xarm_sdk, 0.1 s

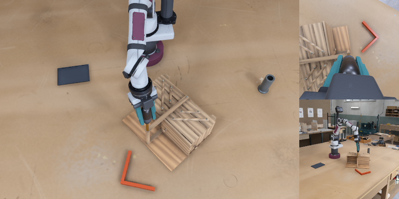R 471 -47 239, 20 8 -98, 36 -93 -1, 33. Camera 879 -82 1090, -49 5 -87, 13 99 -1
arm.set_servo_cartesian([470.9, -47.5, 239.4, -179.7, -12.2, 20.9])
arm.set_gripper_position(347)

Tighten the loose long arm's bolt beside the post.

arm.set_servo_cartesian([470.9, -47.5, 233.4, -179.7, -11.9, 20.9])
arm.set_gripper_position(0)
